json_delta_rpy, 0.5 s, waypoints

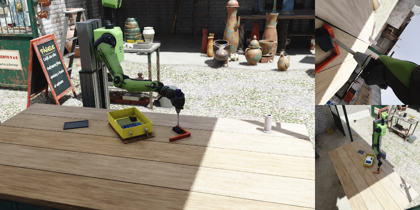R 700 -600 934, 40 -91 -15, 90 42 -14, 0, tips 37 65 102, 20 34 73, 5 34 72, -9 30 67. Base. Camera 1036 -2217 1590, -26 89 -37, 96 27 -3

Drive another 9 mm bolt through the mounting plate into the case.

{"arm": {"position": {"x": -0.5, "y": -2.6, "z": 0.1}, "rotation": {"roll": 0.0, "pitch": 0.1, "yaw": -0.2}, "thumb": {"thumb_x": -3.2, "thumb_y": 8.9, "thumb_z": -5.4}, "index": {"index_x": 2.7, "index_y": 11.0, "index_z": -18.0}, "middle": {"middle_x": -0.7, "middle_y": 8.1, "middle_z": -17.0}, "ring": {"ring_x": -0.9, "ring_y": 10.2, "ring_z": -18.0}}}
